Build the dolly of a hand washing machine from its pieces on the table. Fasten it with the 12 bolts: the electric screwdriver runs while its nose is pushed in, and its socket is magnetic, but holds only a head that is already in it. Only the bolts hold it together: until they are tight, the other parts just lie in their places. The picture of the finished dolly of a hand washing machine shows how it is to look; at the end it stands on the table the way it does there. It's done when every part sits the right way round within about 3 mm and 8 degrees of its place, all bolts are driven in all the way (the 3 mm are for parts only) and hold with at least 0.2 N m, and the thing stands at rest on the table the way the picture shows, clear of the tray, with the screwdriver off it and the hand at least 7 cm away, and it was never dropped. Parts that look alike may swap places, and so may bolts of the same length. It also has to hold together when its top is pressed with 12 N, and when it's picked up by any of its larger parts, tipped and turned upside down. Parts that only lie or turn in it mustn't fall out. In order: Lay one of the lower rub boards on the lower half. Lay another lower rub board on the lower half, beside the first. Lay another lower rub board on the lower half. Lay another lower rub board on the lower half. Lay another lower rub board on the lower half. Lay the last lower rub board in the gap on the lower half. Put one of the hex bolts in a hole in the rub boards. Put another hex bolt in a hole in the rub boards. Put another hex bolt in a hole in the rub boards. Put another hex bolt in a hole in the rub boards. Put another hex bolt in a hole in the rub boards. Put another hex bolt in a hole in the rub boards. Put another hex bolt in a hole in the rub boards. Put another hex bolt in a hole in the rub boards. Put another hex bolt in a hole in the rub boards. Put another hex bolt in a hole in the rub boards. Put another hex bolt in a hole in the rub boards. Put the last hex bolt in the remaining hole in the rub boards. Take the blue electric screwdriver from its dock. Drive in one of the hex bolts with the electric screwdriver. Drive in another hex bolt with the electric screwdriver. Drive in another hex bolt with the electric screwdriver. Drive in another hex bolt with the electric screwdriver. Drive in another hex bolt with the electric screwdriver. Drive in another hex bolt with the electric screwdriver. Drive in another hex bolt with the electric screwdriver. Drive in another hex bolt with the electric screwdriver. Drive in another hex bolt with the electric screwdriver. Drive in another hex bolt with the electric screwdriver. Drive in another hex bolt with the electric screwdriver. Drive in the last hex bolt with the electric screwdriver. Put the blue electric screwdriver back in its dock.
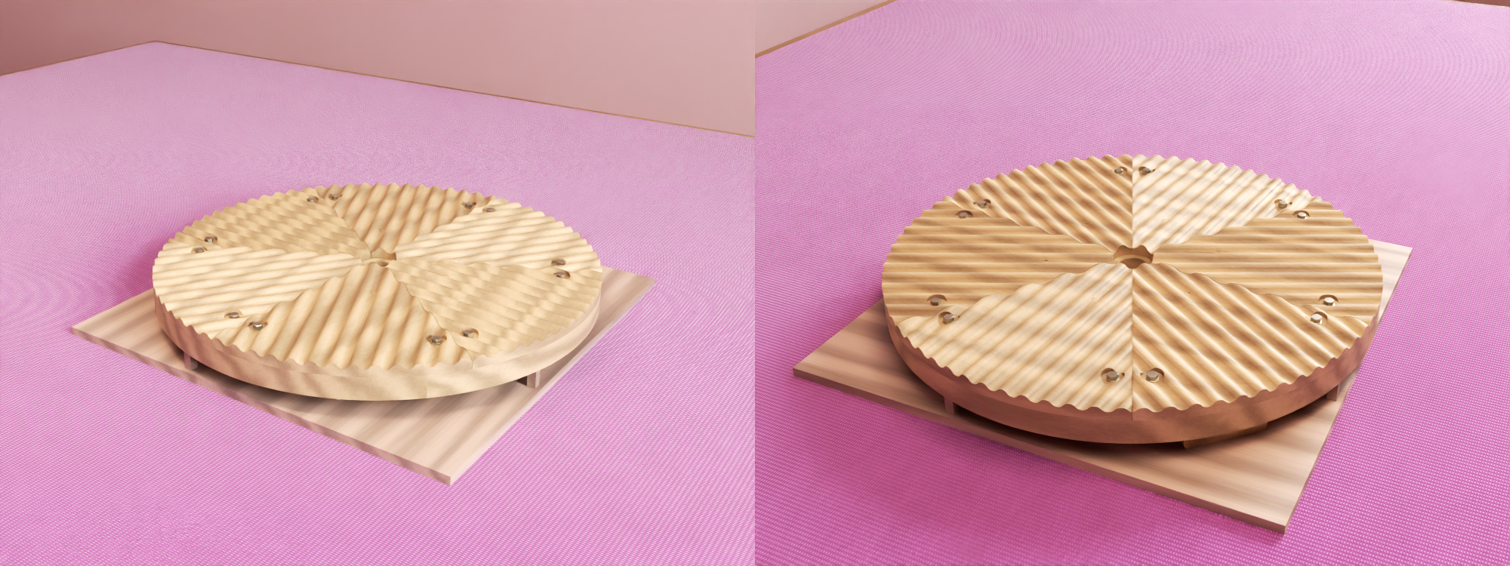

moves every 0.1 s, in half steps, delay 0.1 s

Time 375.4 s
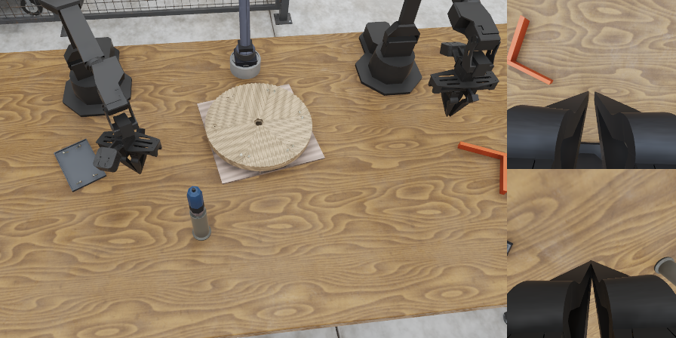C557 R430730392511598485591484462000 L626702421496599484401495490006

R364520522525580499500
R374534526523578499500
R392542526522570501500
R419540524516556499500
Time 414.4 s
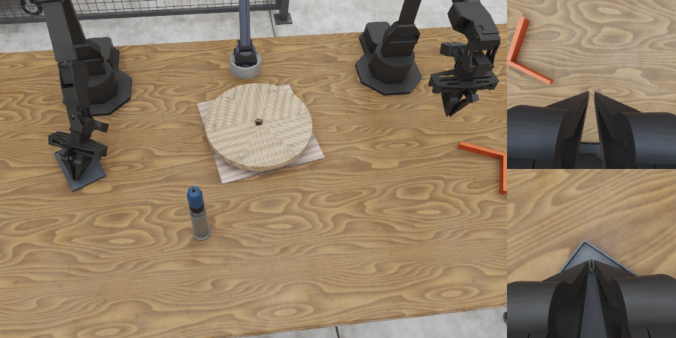C557 R383748397480585452409502542006 L626702421496599484401495490006

R522448484494508491500
R545428479492516482500
R579420482495528466500
R613422489500538453500
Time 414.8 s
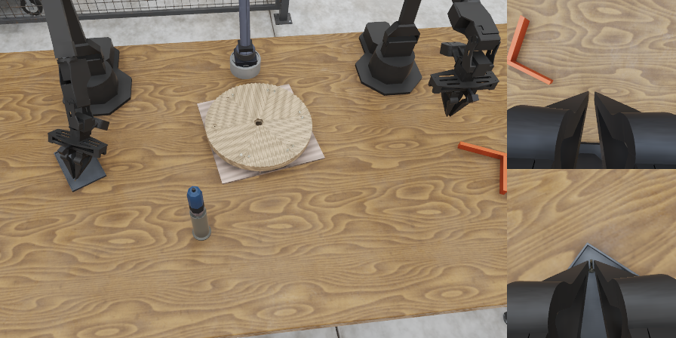C557 R387742397482586453412506546006 L626702421496599484401495490006

R638432496506544444500
R655444504512546443500
R659450513516544444500
R659454521520542445500
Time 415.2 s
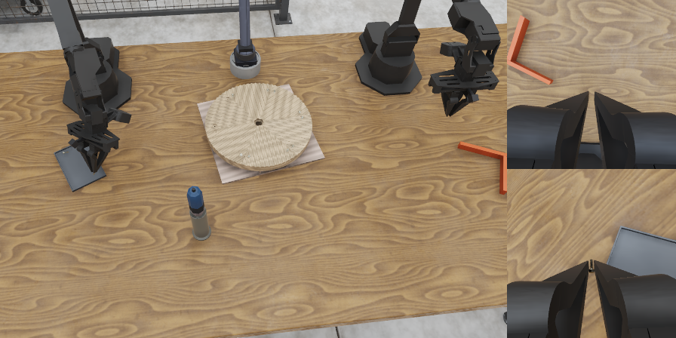C557 R407734397496592460430526567006 L626702421496599484401495490006

R655460531523540448500
R654462537527538449500
R652468546529534451500
R648472556531532451500
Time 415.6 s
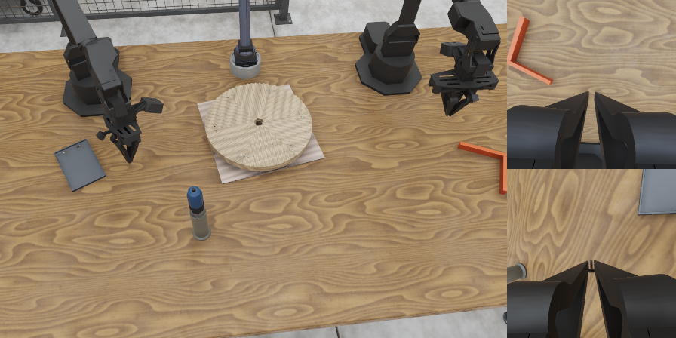C557 R431729403515595472456531584006 L626702421496599484401495490006

R646476562533530452500
R644478565536530455500
R640482571538528455500
R637486576540526457500
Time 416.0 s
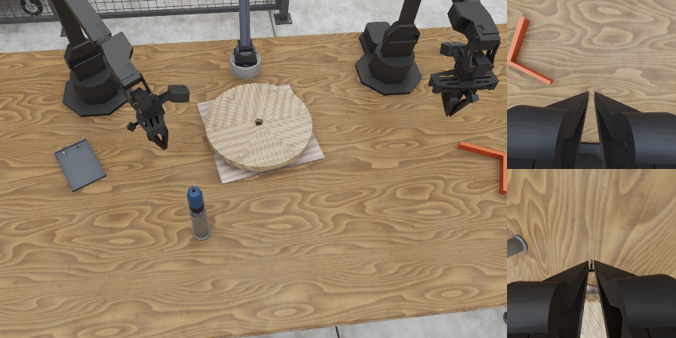C557 R450727412532594485476524594006 L626702421496599484401495490006

R626496580539522461500
R614506579540520466500
R593510565532516472500
R570508546525514479500
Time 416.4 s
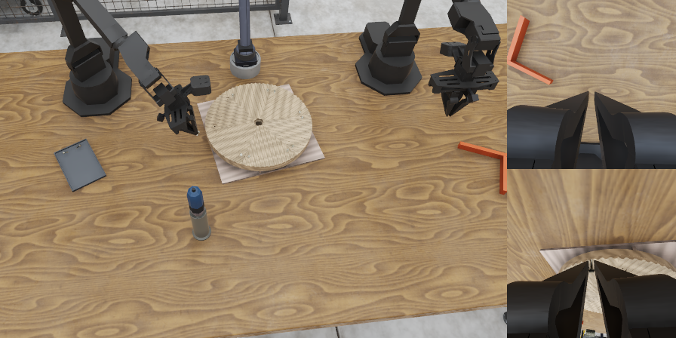C557 R472728427551586502492502600006 L626702421496599484401495490006

R544504526515510485500
R522500511508506491500
hold
hold
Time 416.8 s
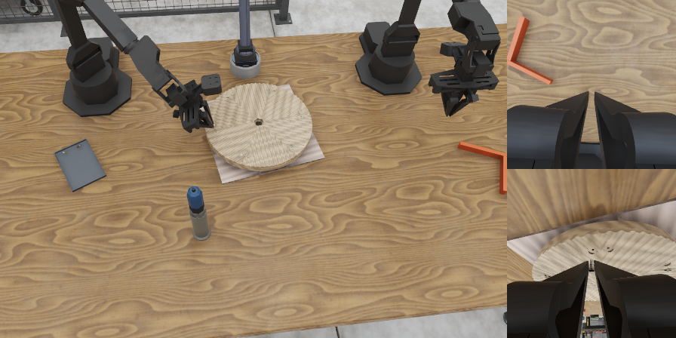C557 R478730432557582507497493600006 L626702421496599484401495490006

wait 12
R504496499
R504500499
R504506499500502498500
R504514501
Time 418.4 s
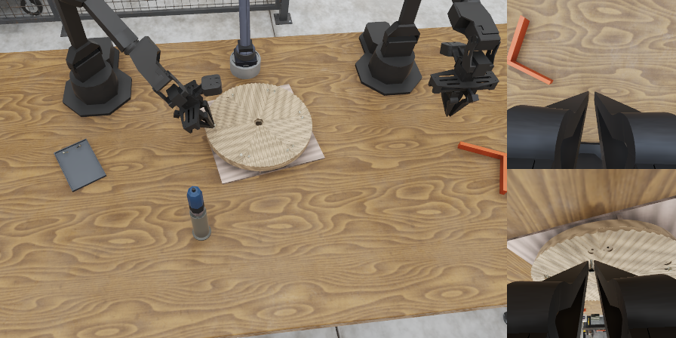C557 R479730432557582507497493600006 L626702421496599484401495490006

R504518501502504498500
R504518501
R506512499503504497500
R504508499
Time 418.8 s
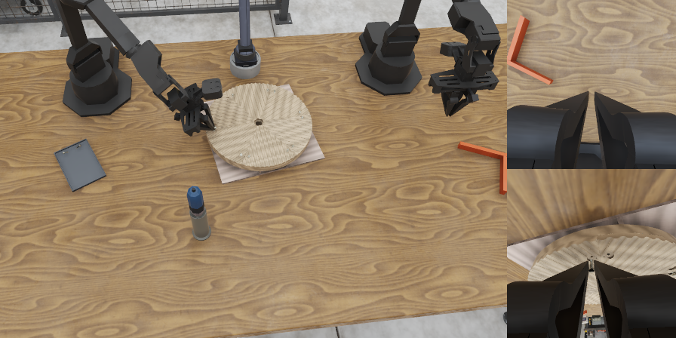C557 R479733432557582508499492600006 L626702421496599484401495490006

R504504499
R502502498
hold
R507496495
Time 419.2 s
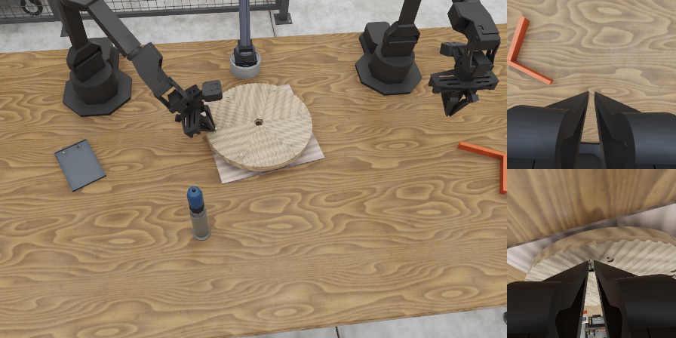C557 R479735432558581508499491600006 L626702421496599484401495490006

R509492494
R511492494
hold
R511492496
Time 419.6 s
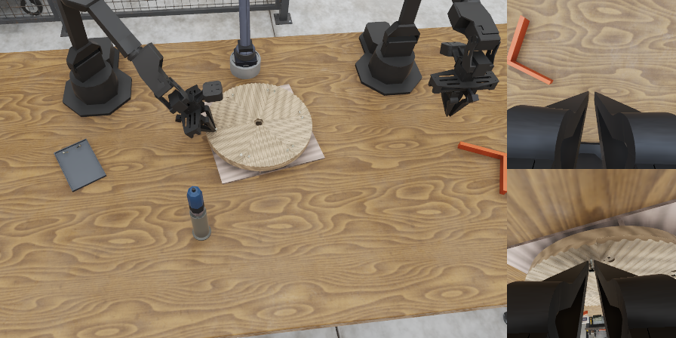C557 R479735432558581508500490600006 L626702421496599484401495490006

R509494496
R505498497
R502500498
R500502498
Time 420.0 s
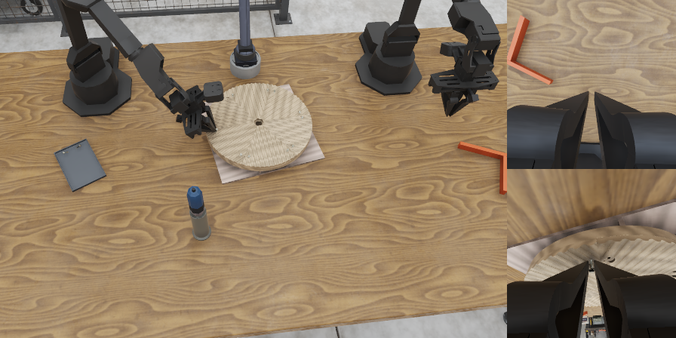C557 R480735432558581508499491600006 L626702421496599484401495490006

R498502498500502500500
hold
hold
hold
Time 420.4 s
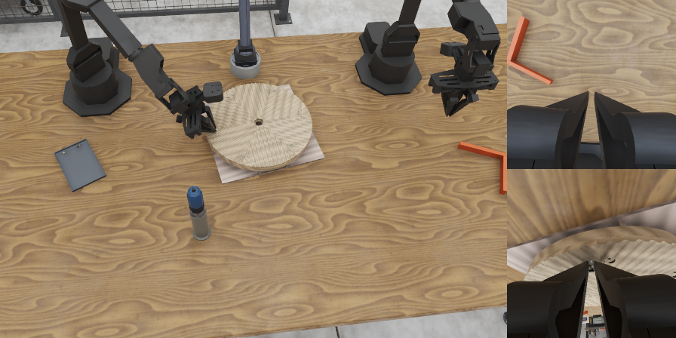C557 R480735432558581508500490600006 L626702421496599484401495490006

hold
R498500498
hold
hold
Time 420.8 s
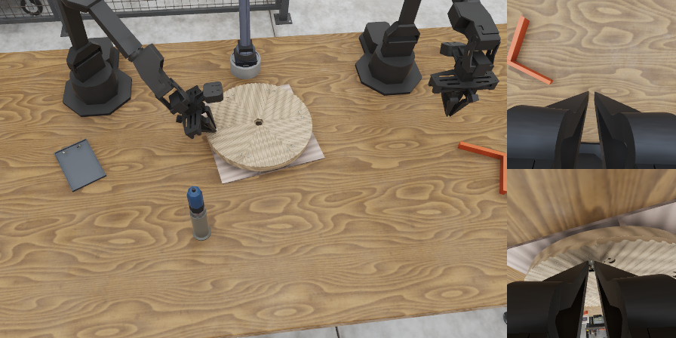C557 R480735432558581508500490600006 L626702421496599484401495490006

hold
hold
hold
hold
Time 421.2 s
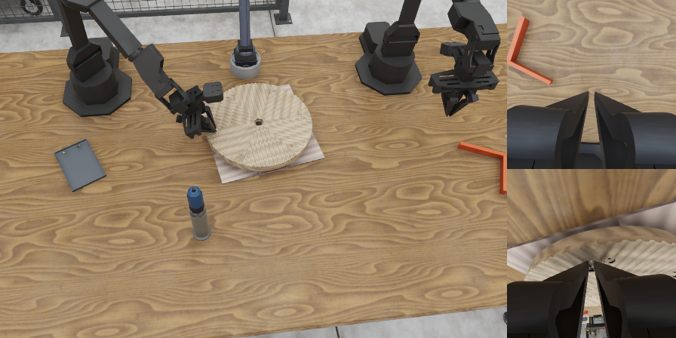C557 R480735432558581508500490600006 L626702421496599484401495490006

hold
hold
hold
hold
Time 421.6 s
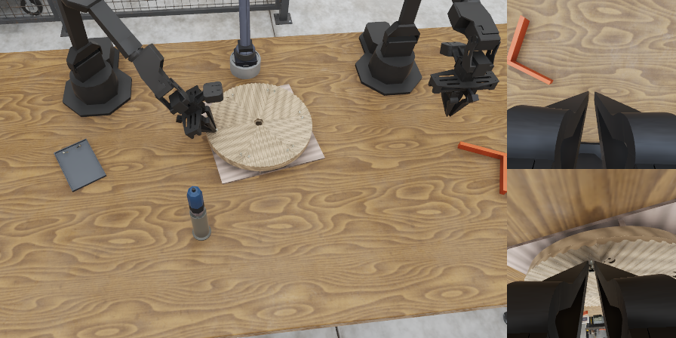C557 R480735432558581508500490600006 L626702421496599484401495490006

R498500498500500500515
R498500498500500500504
R498500498
hold
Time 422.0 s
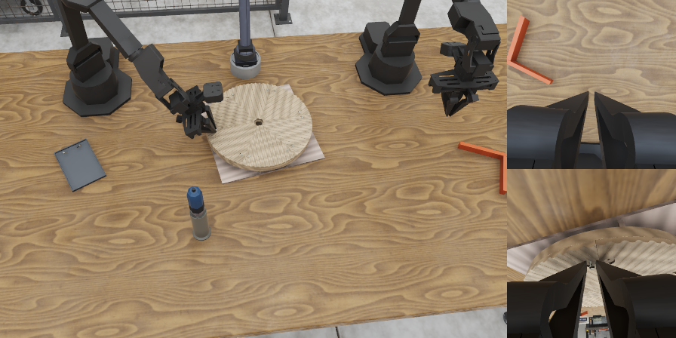C557 R480736432558581508500490600010 L626702421496599484401495490006

hold
hold
R499496496
R501482494497500497500
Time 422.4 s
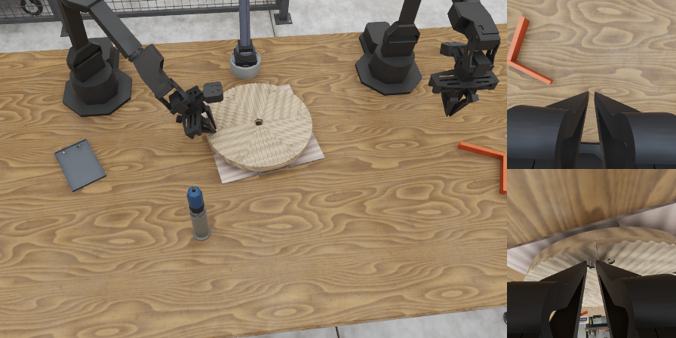C557 R480736432558581508500490600010 L626702421496599484401495490006

R504466493495500495500
R501450488
R494436482493500494490
R475426466487498495500
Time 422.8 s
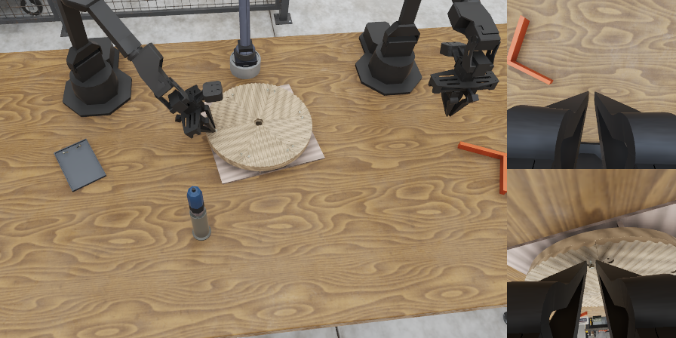C557 R479733432558581508500490600010 L626702421496599484401495490006

R451428453482494500500
R420438436476492505500
R395452427475490511500
R379464423473488513500
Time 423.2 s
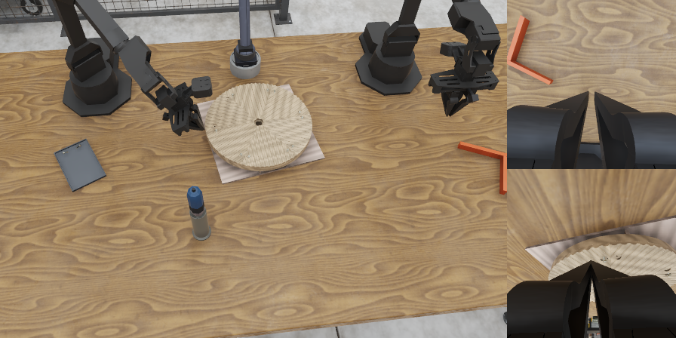C557 R470727426555583504496498600000 L626702421496599484401495490006

R370476429474488517500
R366484439476486517500
R364488449477486520500
R360492456481486521500
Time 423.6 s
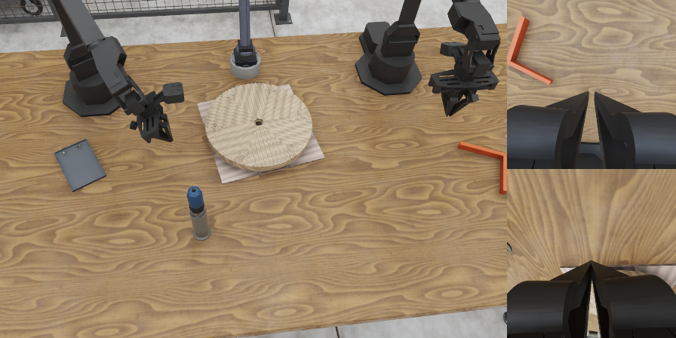C557 R447726413545589496487511599000 L626702421496599484401495490006

R356496463483486521500
R357500472485486521500
R355504481485486523500
R354506494489486524500
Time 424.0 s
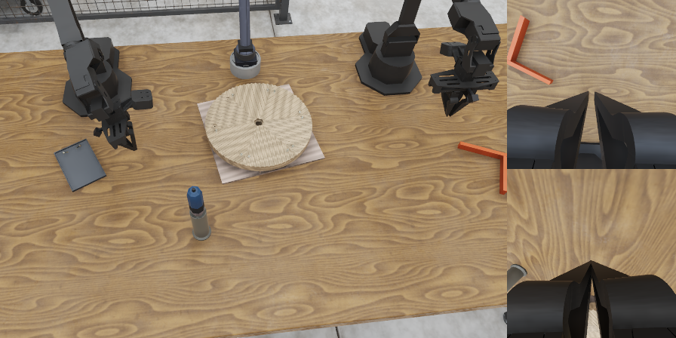C557 R424727408534594493477516596000 L626702421496599484401495490006

R354508504491486525500
R354512514495486523500
R354516524497486524500
R358522535499484524500
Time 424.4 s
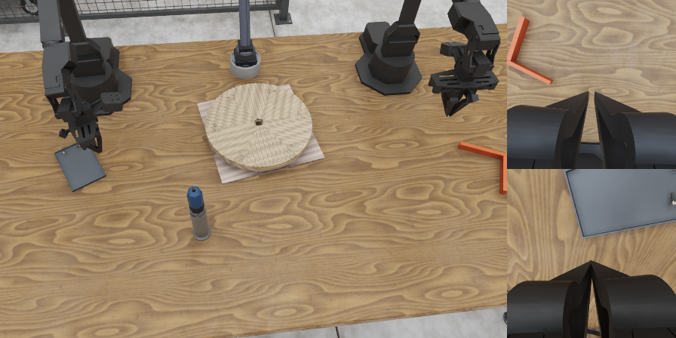C557 R400731409522597493466515593000 L626702421496599484401495490006

R362530544501484523500
R372540553504486521500
R386546556508488518500
R410542546507490516500
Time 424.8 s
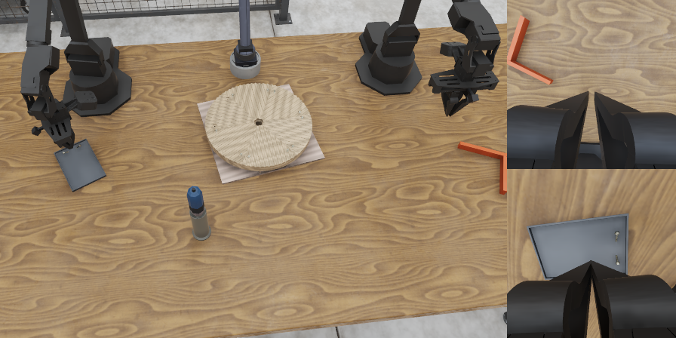C557 R380737417511599497457507590000 L626702421496599484401495490006

R437536536506492511500
R463524521
hold
hold
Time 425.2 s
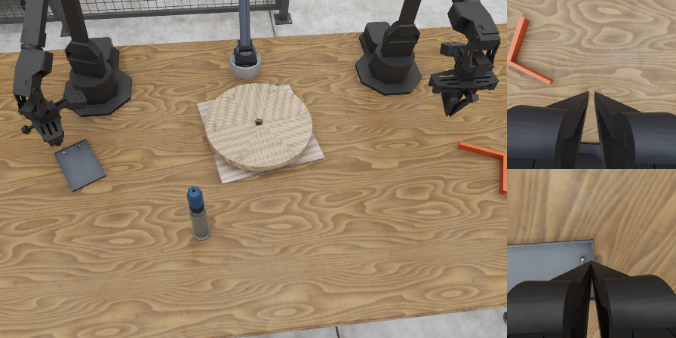C557 R372742422506600501454502589000 L626702421496599484401495490006

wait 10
R498502500
R498506500
R496512499
R496518499
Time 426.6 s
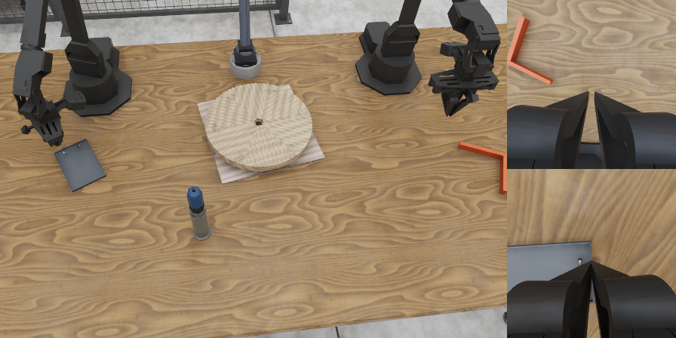C557 R371743422506600501453502588000 L626702421496599484401495490006

R496520499
R496520499
R498514498
R498510498
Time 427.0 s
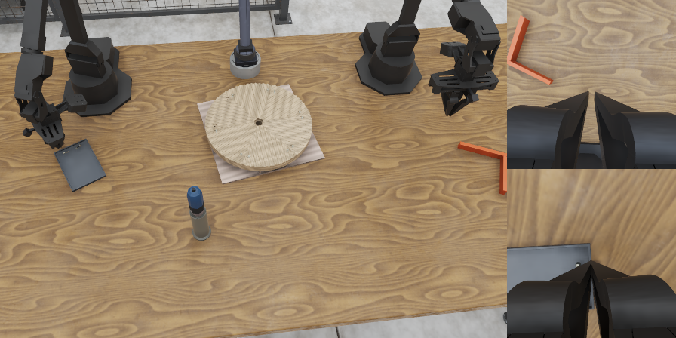C557 R371746422506600501453502588000 L626702421496599484401495490006

R501504494
R502500488498502502500
R503496484
R504494480
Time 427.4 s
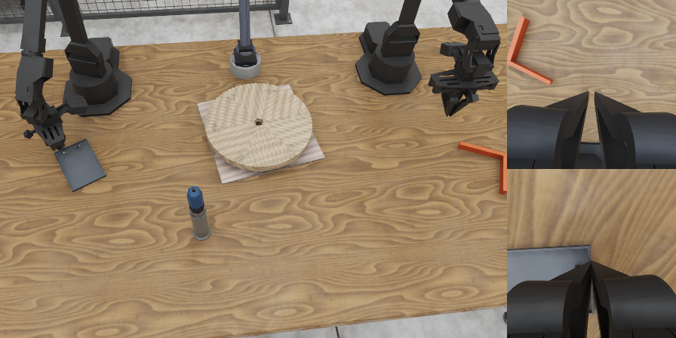C557 R371747422506600501453502588000 L626702421496599484401495490006

R505494478
R505494478
R506494481498500500500
R507494479
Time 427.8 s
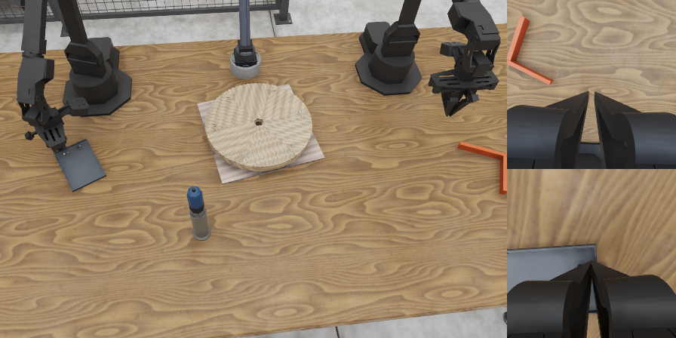C557 R372747421505600501454502589000 L626702421496599484401495490006

R506494481
R506494481
R504488482
R501480484496500501500
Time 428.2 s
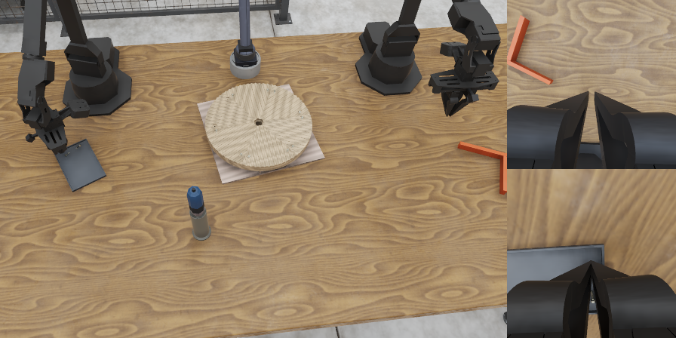C557 R373747419505600501454502589000 L626702421496599484401495490006

R499470485494500501500
R498462489
R496456491
R495458493494498501500
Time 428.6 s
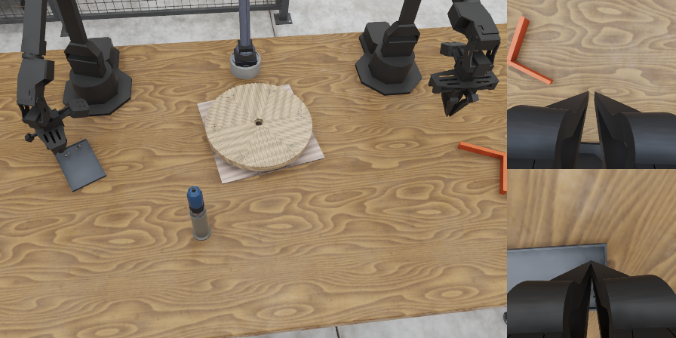C557 R374744418506600501454502589000 L626702421496599484401495490006

R495464493
hold
hold
hold
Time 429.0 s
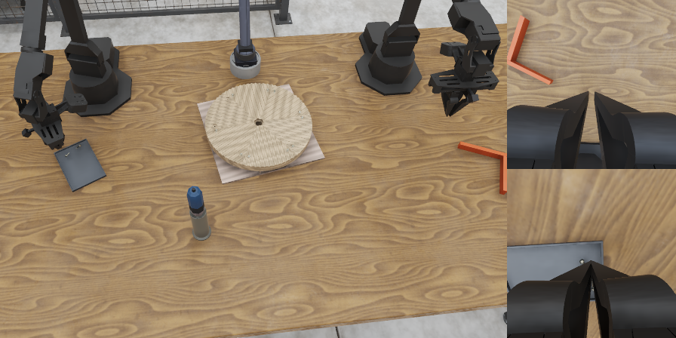C557 R373741419506600501453502588000 L626702421496599484401495490006

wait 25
R498486491
R506488501496500501500
R515488515498500500500
R529494537
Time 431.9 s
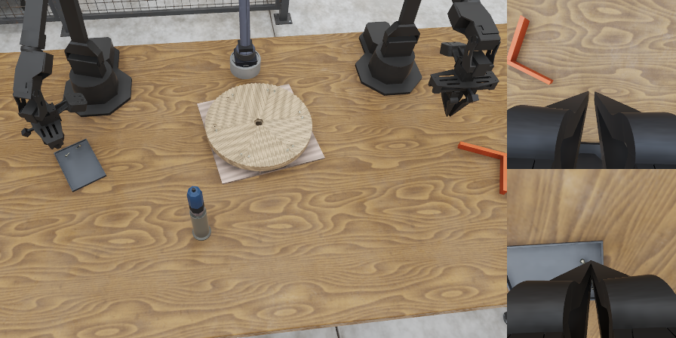C557 R373740419506600500453503588000 L626702421496599484401495490006

R538498551
R538502551
R532504540
R521504525
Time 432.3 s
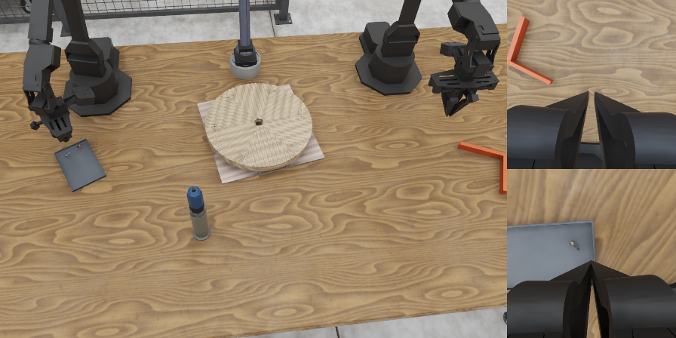C557 R379741427506600501453502588000 L626702421496599484401495490006

hold
R504498501496502501500
hold
hold
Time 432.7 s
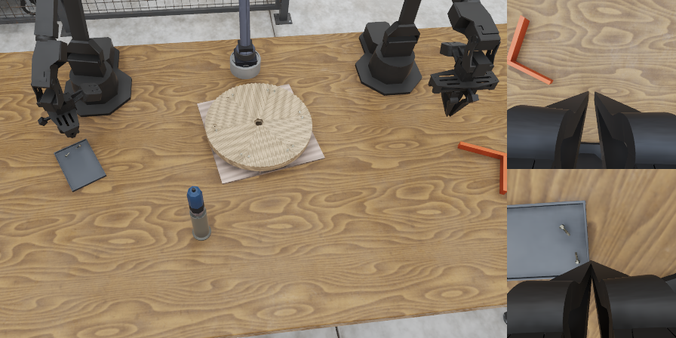C557 R381742429506600501453502588000 L626702421496599484401495490006

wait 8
R500498498498500500500
R500506498
R500514498500500500500
R500520498
R500522498
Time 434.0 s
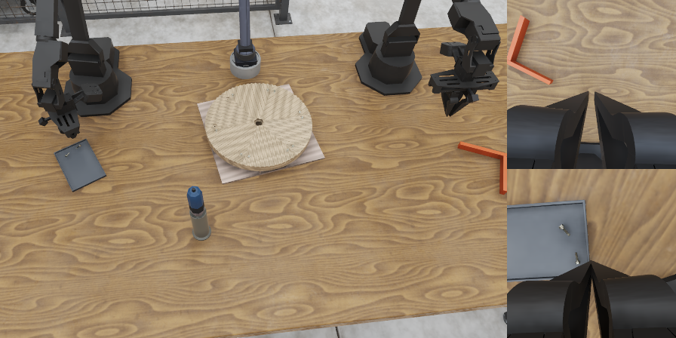C557 R381743429506600501454502589000 L626702421496599484401495490006

R501520496
R501516496
R501510496
R503504495
